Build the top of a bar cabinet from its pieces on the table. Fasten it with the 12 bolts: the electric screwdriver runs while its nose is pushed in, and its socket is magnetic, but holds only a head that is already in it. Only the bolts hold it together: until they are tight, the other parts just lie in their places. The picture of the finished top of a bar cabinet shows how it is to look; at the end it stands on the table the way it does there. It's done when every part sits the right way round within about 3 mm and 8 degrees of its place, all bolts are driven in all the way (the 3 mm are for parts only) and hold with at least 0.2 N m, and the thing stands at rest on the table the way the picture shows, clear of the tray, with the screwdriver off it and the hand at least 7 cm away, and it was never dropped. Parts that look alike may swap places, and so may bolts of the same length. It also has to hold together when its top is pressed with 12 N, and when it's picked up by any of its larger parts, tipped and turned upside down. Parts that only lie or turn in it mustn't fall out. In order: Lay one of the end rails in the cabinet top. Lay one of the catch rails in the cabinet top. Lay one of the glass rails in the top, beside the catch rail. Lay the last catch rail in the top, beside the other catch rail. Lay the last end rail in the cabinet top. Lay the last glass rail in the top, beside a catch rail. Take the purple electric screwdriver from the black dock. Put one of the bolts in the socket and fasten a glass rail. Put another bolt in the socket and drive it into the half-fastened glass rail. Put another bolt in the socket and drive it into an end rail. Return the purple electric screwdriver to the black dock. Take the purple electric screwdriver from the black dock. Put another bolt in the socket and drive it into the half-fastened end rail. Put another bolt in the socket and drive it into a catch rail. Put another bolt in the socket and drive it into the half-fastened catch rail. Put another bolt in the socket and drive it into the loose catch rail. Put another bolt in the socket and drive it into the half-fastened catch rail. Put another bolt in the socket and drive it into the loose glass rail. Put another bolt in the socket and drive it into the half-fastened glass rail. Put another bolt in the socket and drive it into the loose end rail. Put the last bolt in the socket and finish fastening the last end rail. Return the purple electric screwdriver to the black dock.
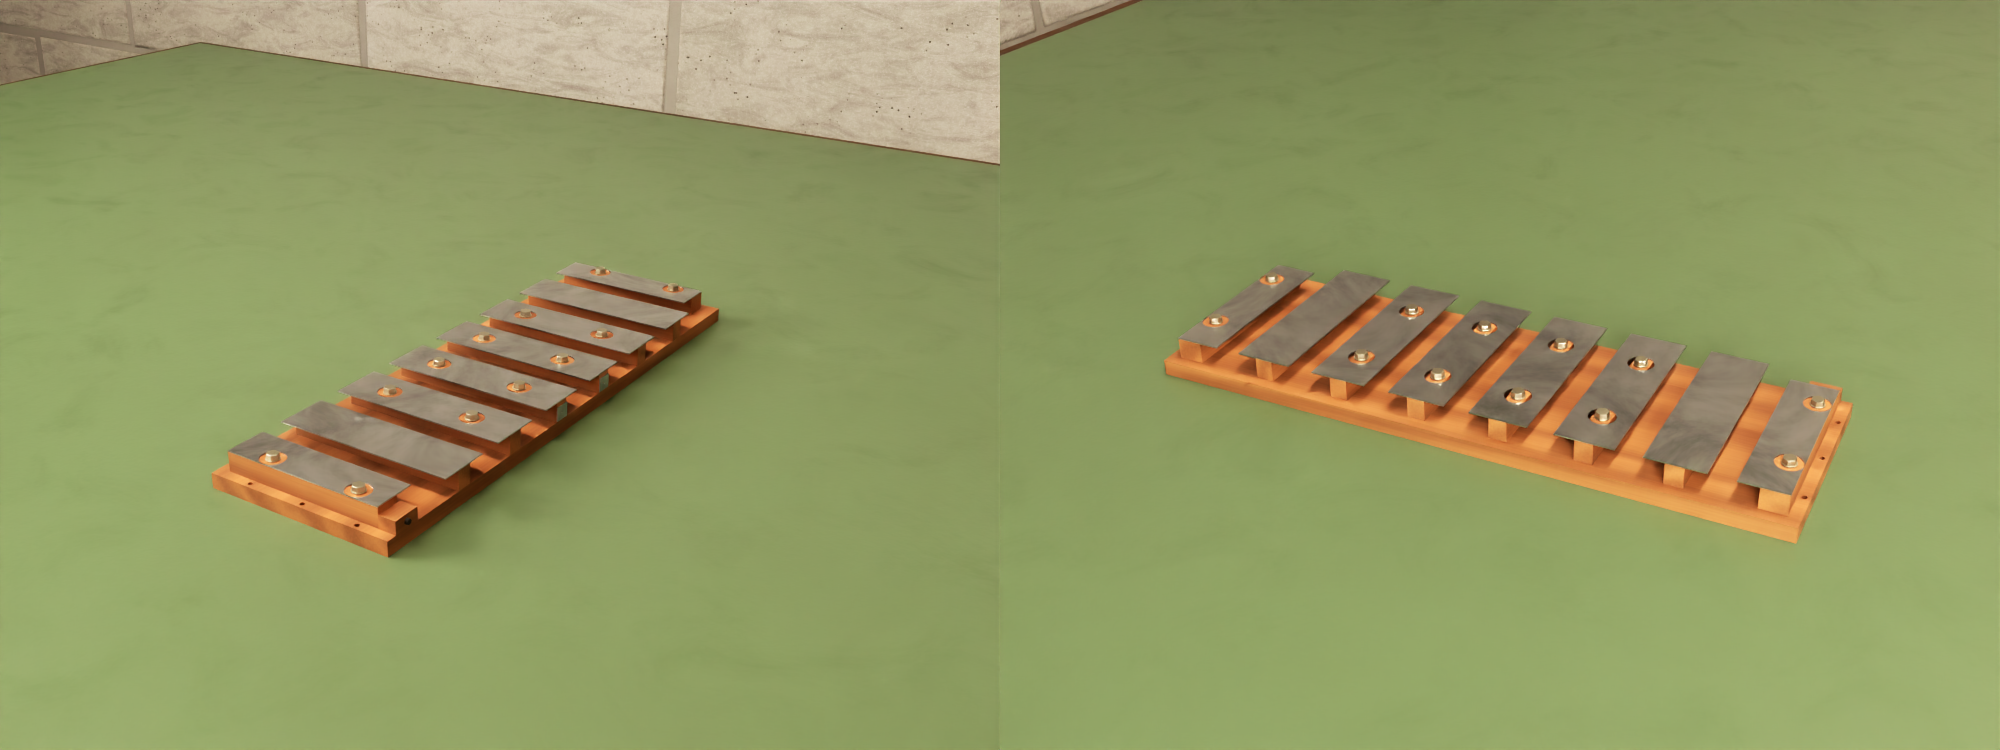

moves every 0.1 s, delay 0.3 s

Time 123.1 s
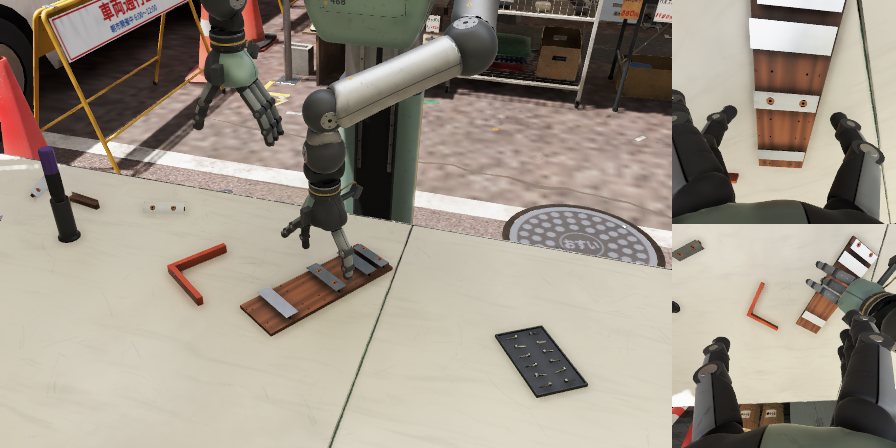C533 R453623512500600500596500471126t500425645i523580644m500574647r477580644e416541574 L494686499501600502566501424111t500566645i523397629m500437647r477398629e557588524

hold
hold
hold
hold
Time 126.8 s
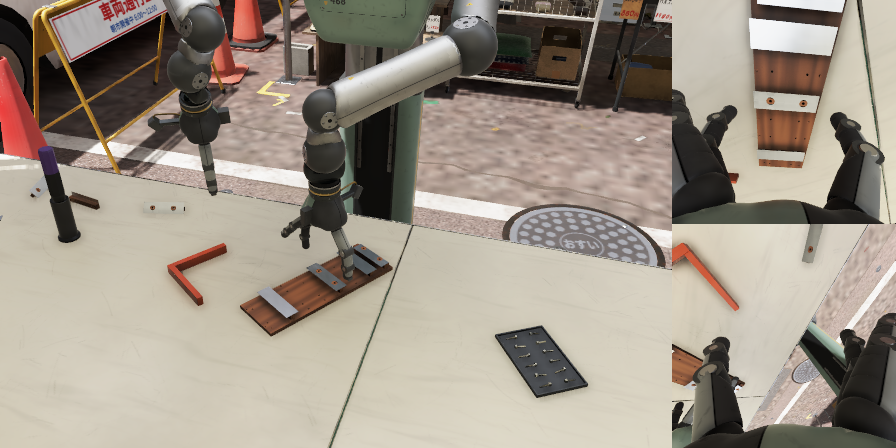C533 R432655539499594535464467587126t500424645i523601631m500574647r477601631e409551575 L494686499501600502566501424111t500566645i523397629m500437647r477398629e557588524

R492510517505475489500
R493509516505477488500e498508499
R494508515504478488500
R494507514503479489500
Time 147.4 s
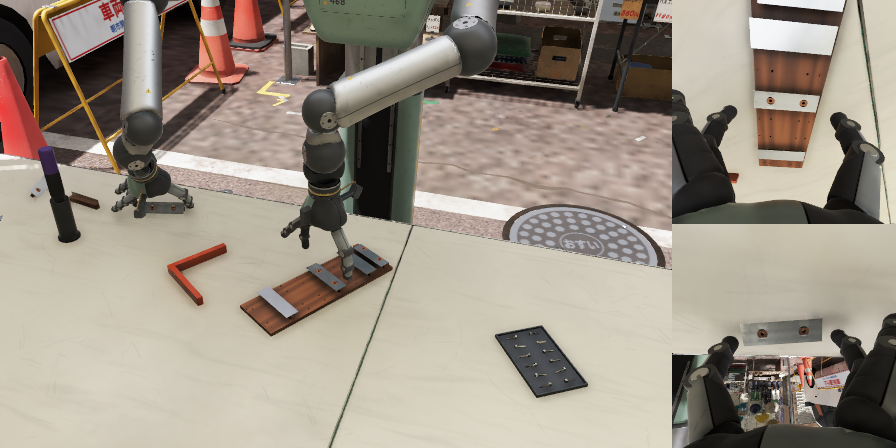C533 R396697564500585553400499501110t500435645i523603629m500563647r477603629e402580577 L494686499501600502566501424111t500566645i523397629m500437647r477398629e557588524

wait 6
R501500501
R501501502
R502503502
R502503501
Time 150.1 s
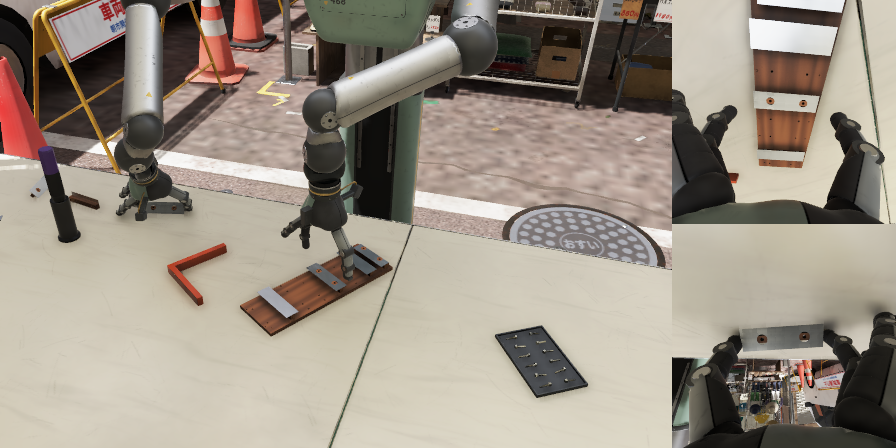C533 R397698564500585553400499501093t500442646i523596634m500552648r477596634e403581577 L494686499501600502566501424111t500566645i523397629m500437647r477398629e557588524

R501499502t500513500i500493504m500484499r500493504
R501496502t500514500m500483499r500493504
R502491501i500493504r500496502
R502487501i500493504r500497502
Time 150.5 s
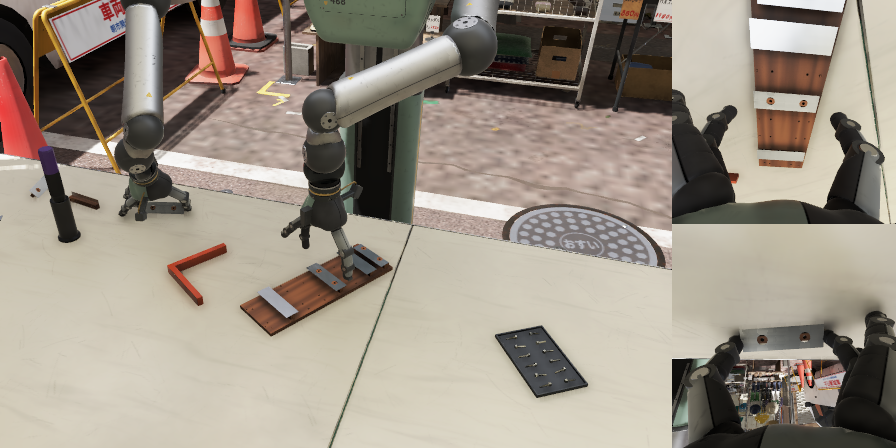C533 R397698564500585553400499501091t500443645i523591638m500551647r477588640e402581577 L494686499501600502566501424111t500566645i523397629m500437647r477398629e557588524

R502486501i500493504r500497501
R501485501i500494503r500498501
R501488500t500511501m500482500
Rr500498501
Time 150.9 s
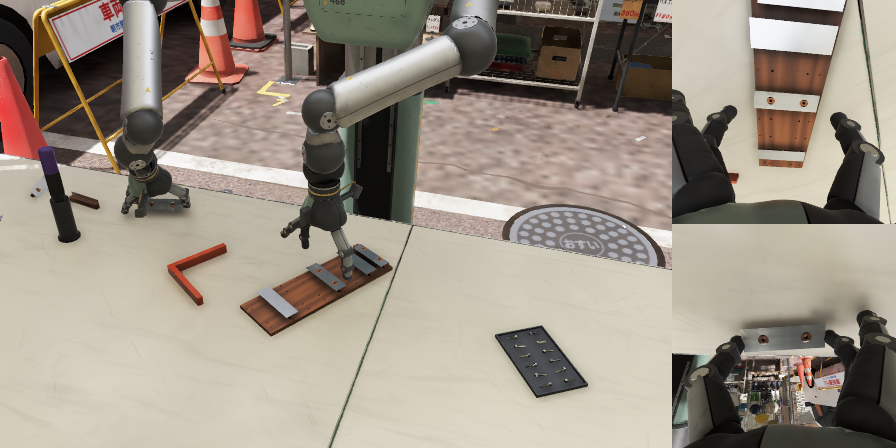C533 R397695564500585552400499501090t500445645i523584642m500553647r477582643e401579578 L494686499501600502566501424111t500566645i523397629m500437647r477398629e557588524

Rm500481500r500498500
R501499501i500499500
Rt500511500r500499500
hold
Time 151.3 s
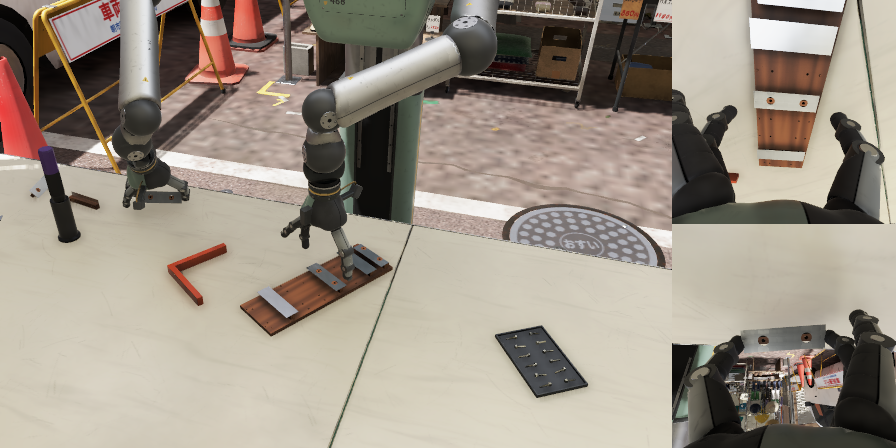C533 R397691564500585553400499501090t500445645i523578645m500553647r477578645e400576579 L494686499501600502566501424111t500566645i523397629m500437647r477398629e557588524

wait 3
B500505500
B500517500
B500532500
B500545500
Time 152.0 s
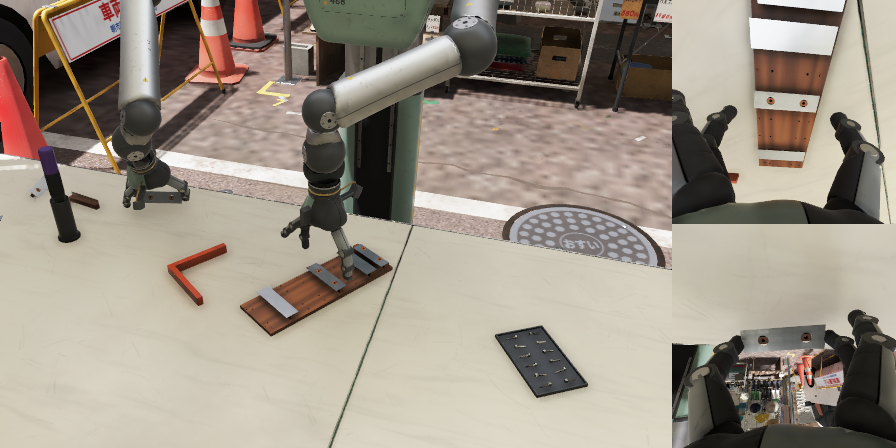C533 R397691564500585553400499501090t500445645i523577645m500553647r477578645e400576579 L494686499501600502566501424111t500566645i523397629m500437647r477398629e557588524

B500553500
B500554500
B500549501
B501537500
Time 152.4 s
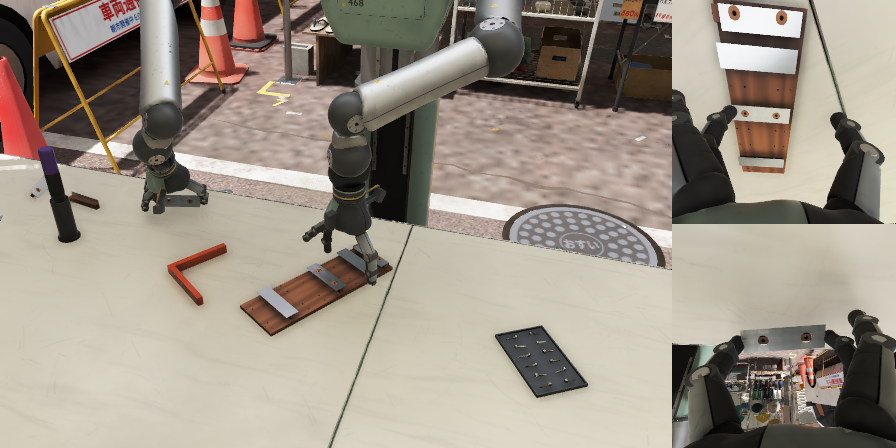C533 R411691560500585553400499501090t500445645i523577645m500553647r477578645e412575575 L509686494501600502566501424111t500566645i523397629m500437647r477398629e570588520

B501522500
hold
hold
hold
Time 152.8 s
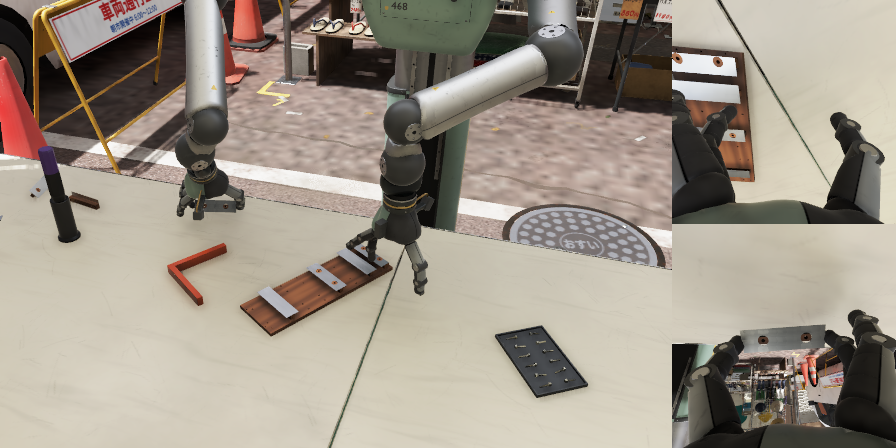C533 R431690554499585553400498501090t500445645i523577645m500553647r477578645e432576569 L528686489500600502566501424111t500566645i523397629m500437647r477398629e589588514

hold
hold
hold
hold
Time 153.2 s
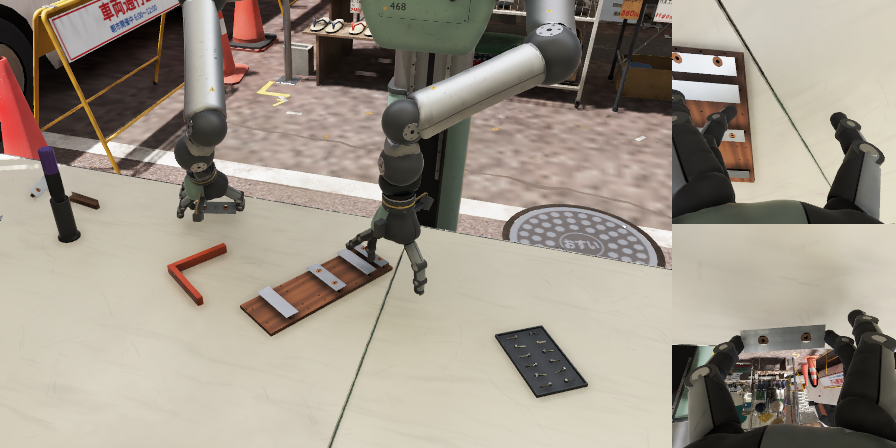C533 R430691554500585553400499501090t500445645i523577645m500553647r477578645e434576568 L527686489501600502566501424111t500566645i523397629m500437647r477398629e591588513

hold
hold
hold
Rm500481500
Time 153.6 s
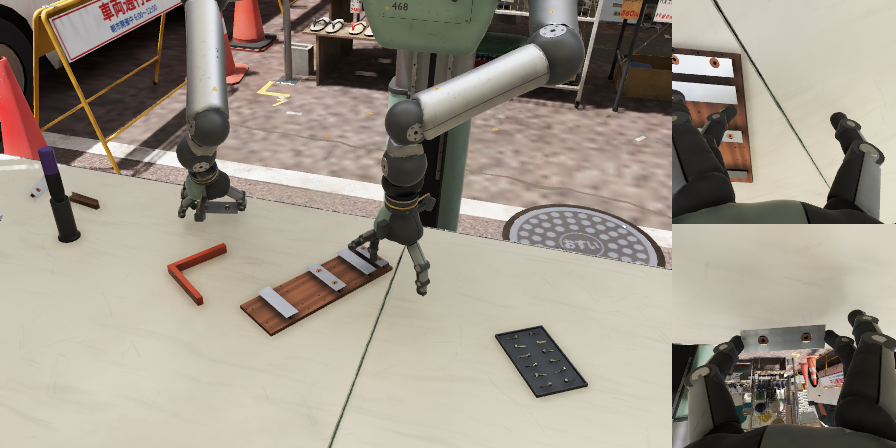C533 R431691553500585553400499501090t500445645i523577645m500553647r477578645e434576568 L528686488501600502566501425111t500566645i523397629m500437647r477398629e591588513

hold
hold
hold
hold
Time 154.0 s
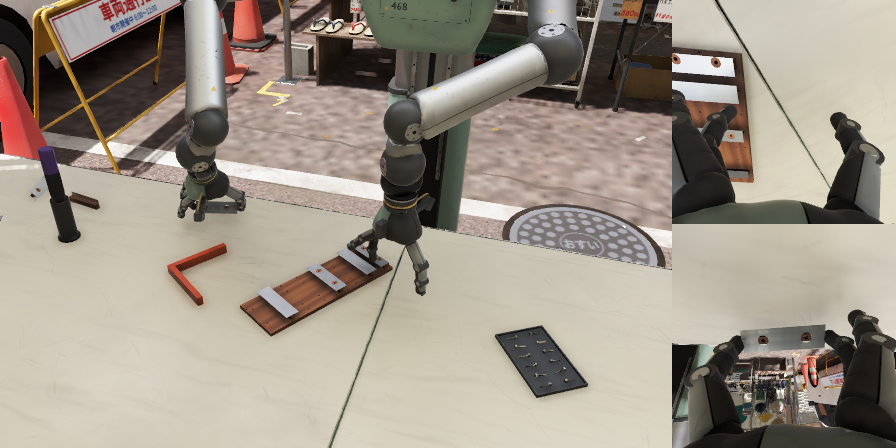C533 R431691554500585553400499501090t500445645i523577645m500553647r477578645e434576568 L528686489501600502566501425111t500566645i523397629m500437647r477398629e591588513

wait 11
R501494501 L506498500499500501500
R501489501 L512496499
R504483499499504503500 L522494499497500502500
R509480497499510505500 L531493499496500503500
R514481494499517509500 L539491498495500505500
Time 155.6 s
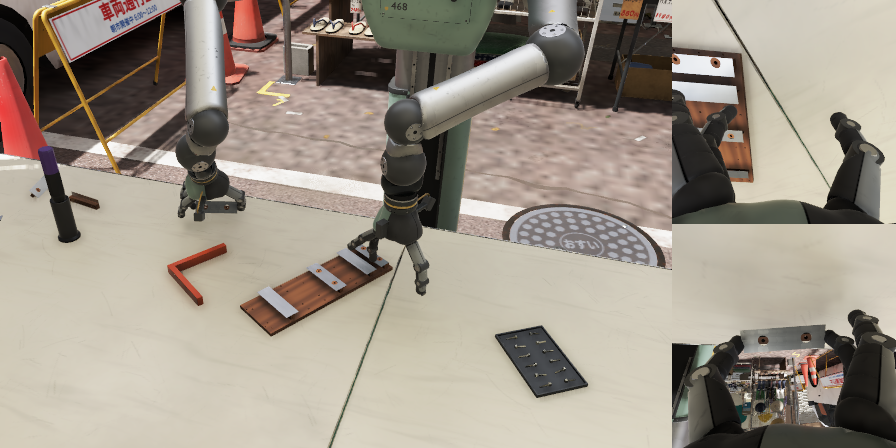C533 R430690554500585553400499501090t500445645i523577645m500553647r477578645e434574569 L529686488500600501566501425111t500566645i523397629m500437647r477398629e594588513

R518486489498524513500 L542490497494500505500
R522493486498531516500 L544489496493500505500
R525498484498536517500 L544488496493500505500
R526500482497538518500 L545487497494500505500
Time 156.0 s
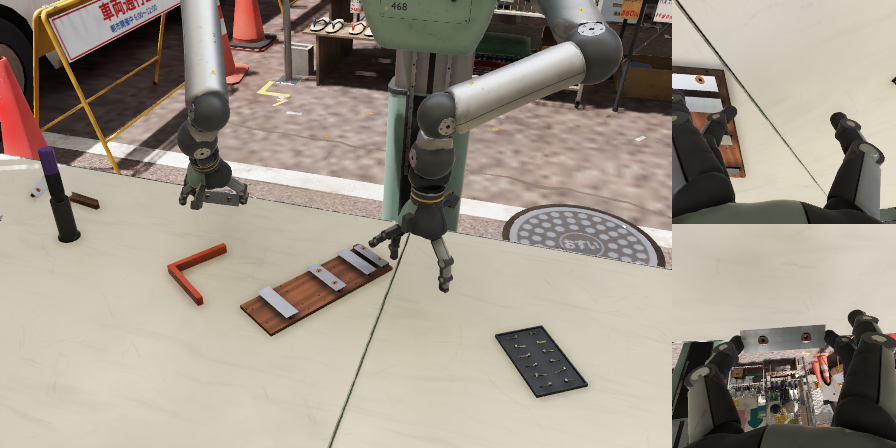C533 R435682551501586551403489521090t500445645i523577645m500553647r477578645e432570570 L543682487495600494566499425111t500566645i523397629m500437647r477398629e616586512

R527500482497538518500e509502491 L545486498494500505500e556491517
R527500483498538516500 L545486497493500506500
R526499482498539516500e510503490 L545487495493500505500
R525499483499540516500e511501490 L545488495494500505500
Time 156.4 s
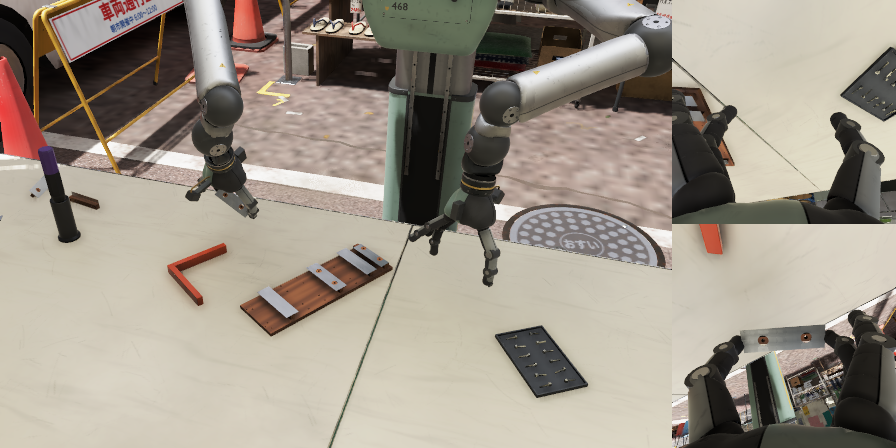C533 R446682543504589545434468568090t500445645i523577645m500553647r477578645e434572568 L563677485488598484566496425111t500566645i523397629m500437647r477398629e642583518

R525499482499540515500 L545488496494500505500
R526500484499540514500e509506492 L542489498494500505500
R527499482499541513500e511502490 L536487497494500504500
R527501483500540513500 L526492499496500503500e522498523
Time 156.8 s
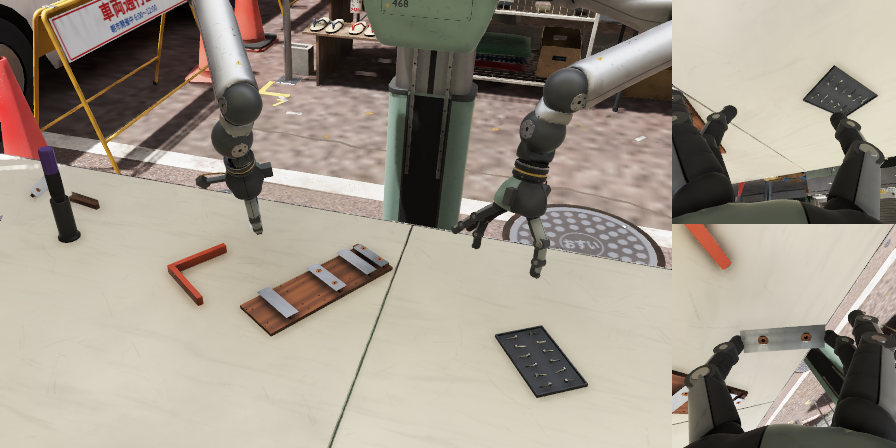C533 R457682535507591540492461592090t500445645i523577645m500553647r477578645e437574565 L583672484480595474566493425111t500566645i523397629m500437647r477398629e665581532

R526501482501540512500e512506490 L516496500498500502500
R525500481501541511500 L507496499e506502507
R526498482501542511500 L502496499499500500500
R525500484501542511500e511507493
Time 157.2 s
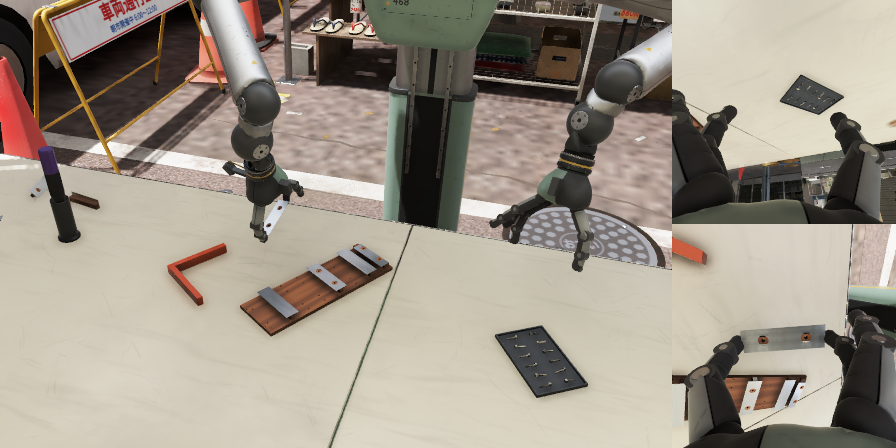C533 R470683527511594534554466577090t500445645i523577645m500553647r477578645e442576562 L597668482475591467567491426111t500566645i523397629m500437647r477398629e676579544

R523501485502542510500e511506492
R523498483502542509500 Le498499498
R525498483502542508500
R525500483503541507500e515508491
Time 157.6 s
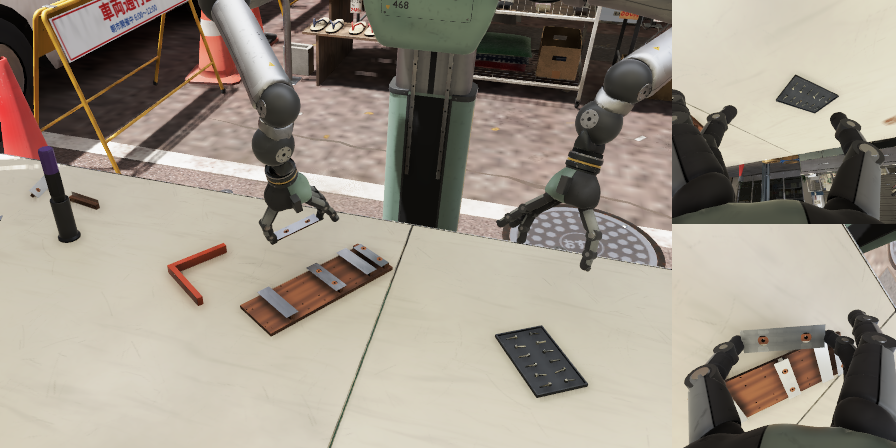C533 R481683519514595528593478528090t500445645i523577645m500553647r477578645e447577558 L598667482475591466567491426111t500566645i523397629m500437647r477398629e676579544

R524502482503541507500
R522502482503538506500
R520504485503534504500
R514509490502525503500
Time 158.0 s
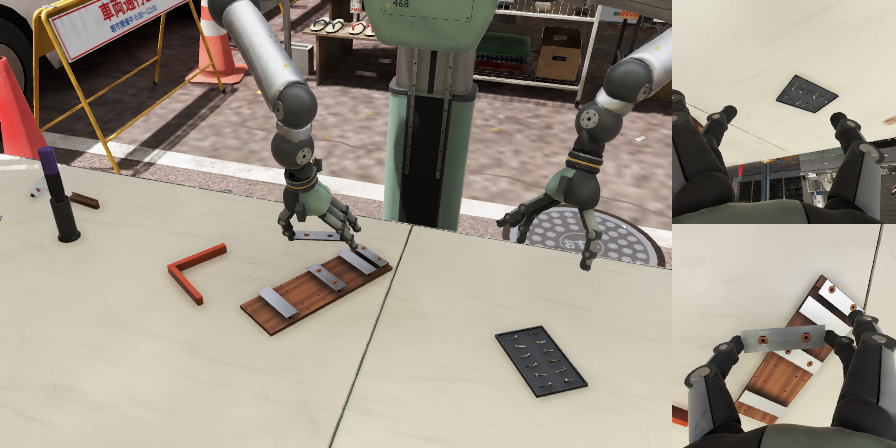C533 R492683510518596522594491466090t500445645i523577645m500553647r477578645e452581555 L598667482475591466567491426111t500566645i523397629m500437647r477398629e676578544

R509513495501516502500
R506516498500509501500
R502516500500504500500
R499513501
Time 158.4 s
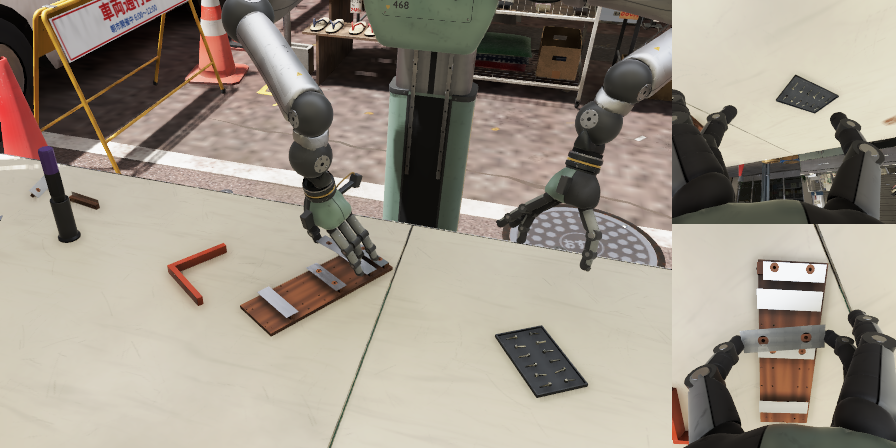C533 R500686504520597517569499428090t500445645i523577645m500553647r477578645e458587553 L598667482475591466567491426111t500566645i523397629m500437647r477398629e676578544

R499508502
R500503502
hold
hold
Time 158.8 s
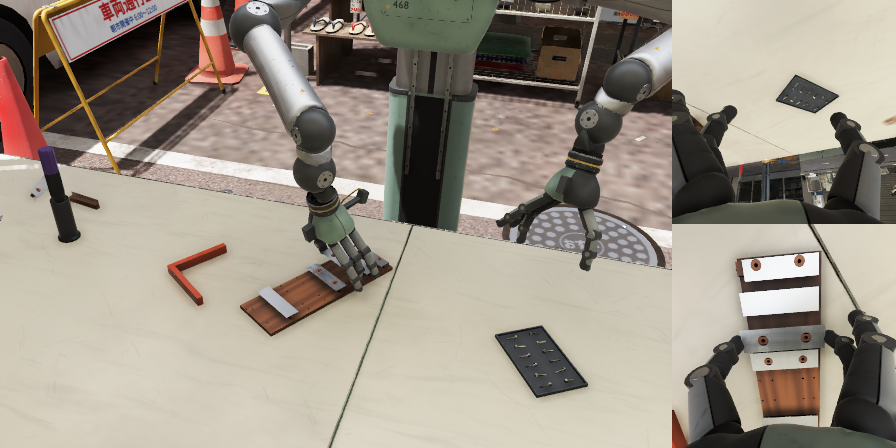C533 R501692504520596517565499424090t500445645i523577645m500553647r477578645e460590553 L598667482475591466567491426111t500566645i523397629m500437647r477398629e676578544

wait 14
R499500502
R499502502499500500500
R499503502
R500504502499500501500
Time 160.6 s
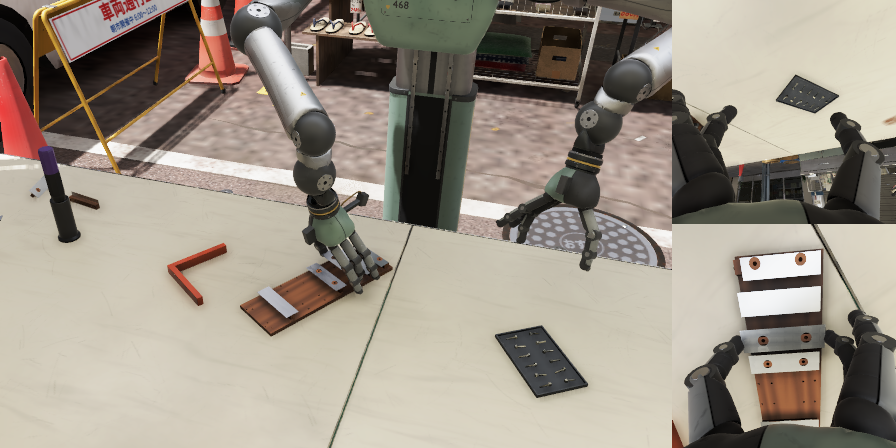C533 R501693504521597516565499424090t500445645i523577645m500553647r477578645e460591553 L598667482475591466567491426111t500566645i523397629m500437647r477398629e676578544

R500505503
R500505503499500500500
R499504502
R499503501
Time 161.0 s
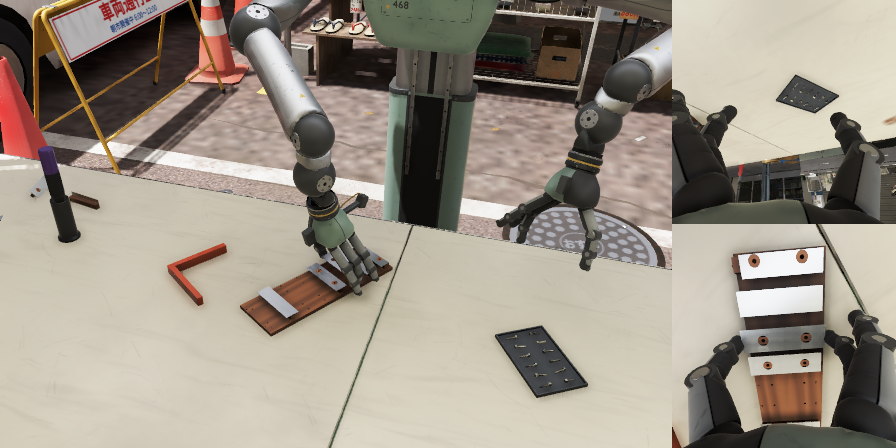C533 R501695504520597515565499424090t500445645i523577645m500553647r477578645e460592554 L598667482475591466567491426111t500566645i523397629m500437647r477398629e676578544

R499502501
R500501502
Rm500482500
Rt500512501m500484500
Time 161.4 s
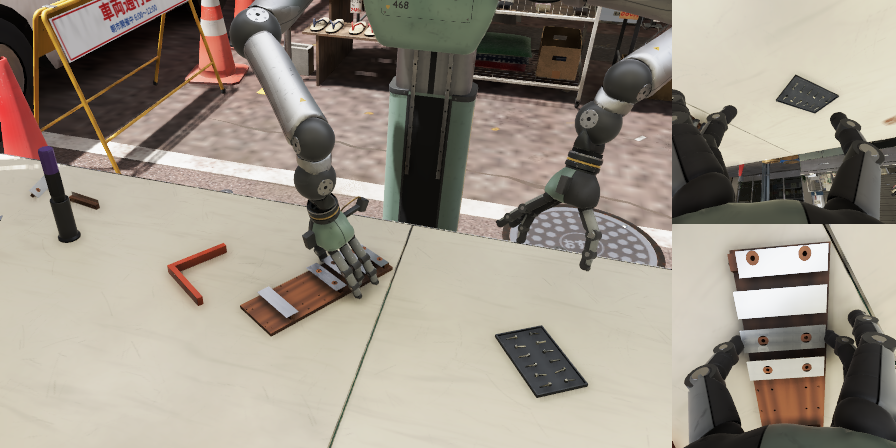C533 R501697504520597515565498424090t500445645i523577645m500553647r477578645e460593554 L598667482475591466567491426111t500566645i523397629m500437647r477398629e676578544

R500500501t500511501m500485500
R499499501
hold
hold
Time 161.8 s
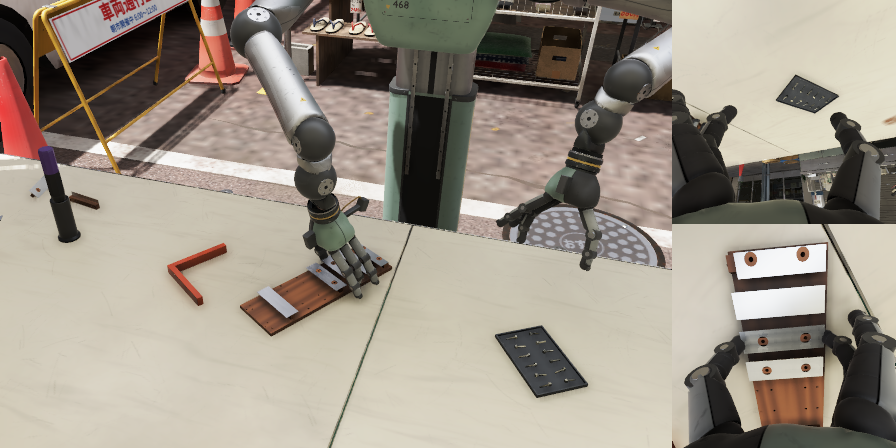C533 R501697504520597514565498424085t500447645i523577645m500550647r477578645e460593554 L598667482475591466567491426111t500566645i523397629m500437647r477398629e676578544

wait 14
Rt500508500m500488500
Rt500503500m500495500
Rt500499500m500501500
hold
Rt500499500m500501500
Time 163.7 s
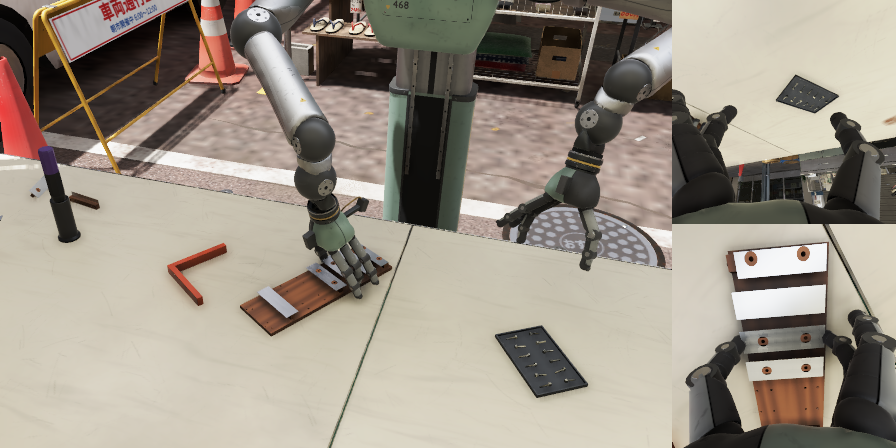C533 R501697504520597515565498424085t500447645i523577645m500550647r477578645e460593554 L598667482475591466567491426111t500566645i523397629m500437647r477398629e676578544

Rm500501500
Rt500497501m500503500
Rt500491501i500507497m500508500r500507497
Rt500488500i500516491m500511500r500516491
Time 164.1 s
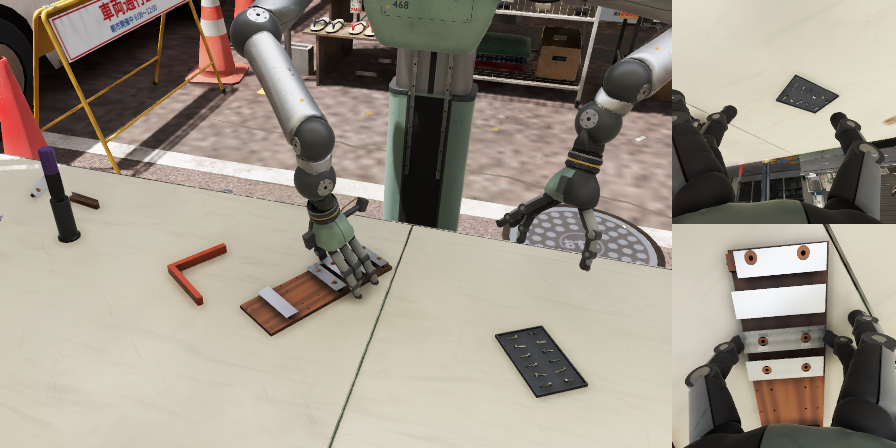C533 R501697504520597514565498424088t500445645i523577645m500551647r477578645e460593554 L598667482475591466567491426111t500566645i523397629m500437647r477398629e676578544

Ri500517491r500516490
Rt500495499i500515490m500505499r500515490
R500497502t500498499i500511492r500511492
R500494502t500500499i500507494
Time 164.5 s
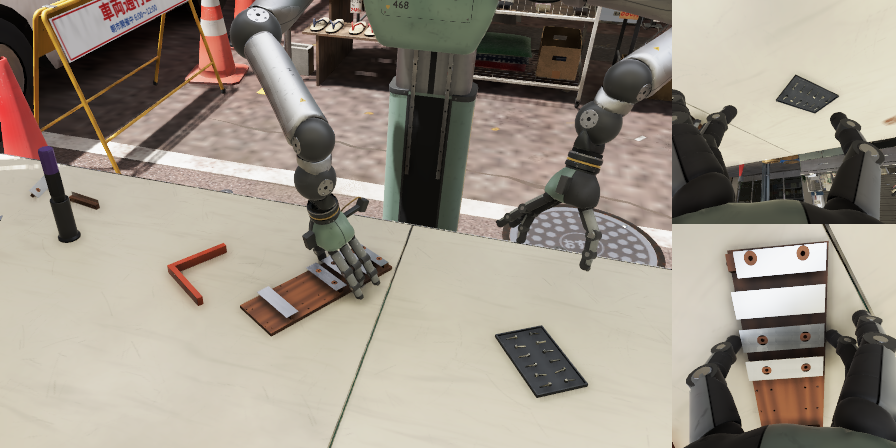C533 R501697504520597514565498424107t500436646i523588640m500560647r477588640e460593554 L598667482475591466567491426111t500566645i523397629m500437647r477398629e676578544

R500488501t500501500r500504497
R500484501i500501499
R499483501t500501500r500501499
R498483501i500504496
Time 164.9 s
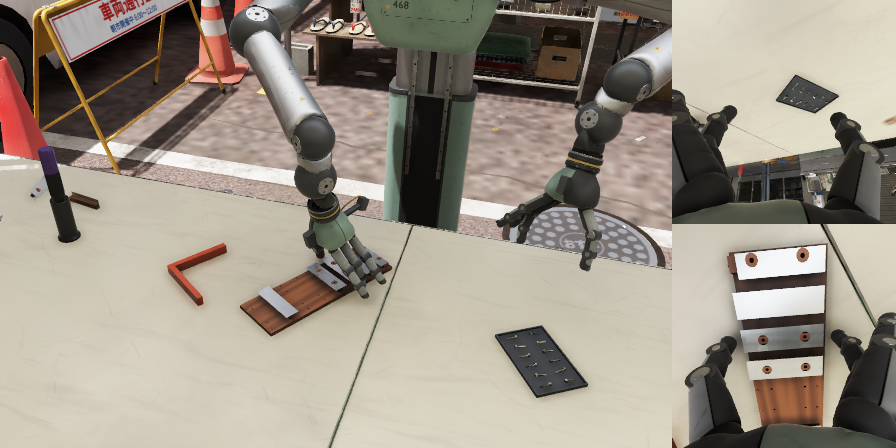C533 R501695504520597515565498424112t500433645i523601631m500563647r477600631e459592554 L598667482475591466567491426111t500566645i523397629m500437647r477398629e676578544

R499487501
R499491502r500503497
R499495501i500504496
Ri500504496
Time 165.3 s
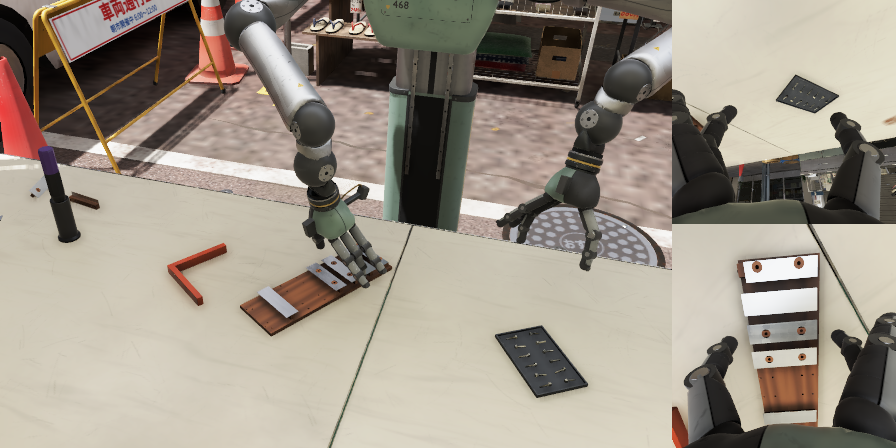C533 R501689504520597514565498424111t500434645i523600631m500563646r477601631e457589554 L598667482475591466567491426111t500566645i523397629m500437647r477398629e676578544

hold
hold
hold
hold
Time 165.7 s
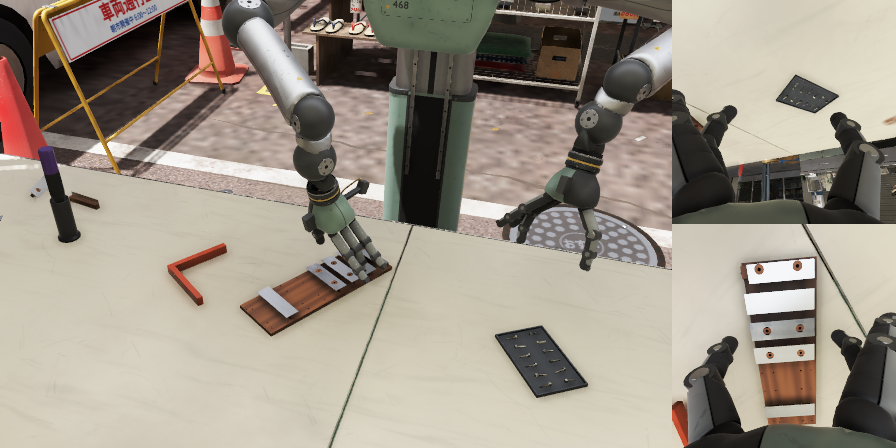C533 R501687504520597514565498424111t500435645i523600632m500563646r477600631e456588554 L598667482475591466567491426111t500566645i523397629m500437647r477398629e676578544

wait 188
R499499503
R498496507499499500500
R496493512499497501500
R488491517498494501500e485490507
R479492521498491501500e479482510 Le498500498
R470495524497487502500
